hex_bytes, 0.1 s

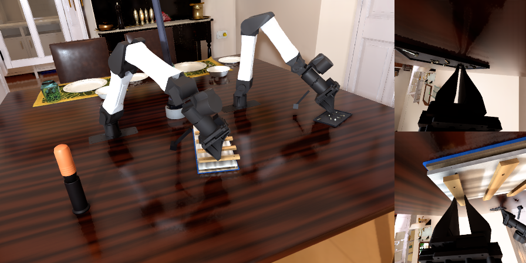R 28 503 788, 58 81 4, -7 0 100, 18. L 533 526 1120, 67 66 -34, 47 -2 88, 6. Camera 542, -3 46 89, 100 7 0

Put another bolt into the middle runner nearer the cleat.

7FA81080B7F88037F5E5B800800800800800800FFF
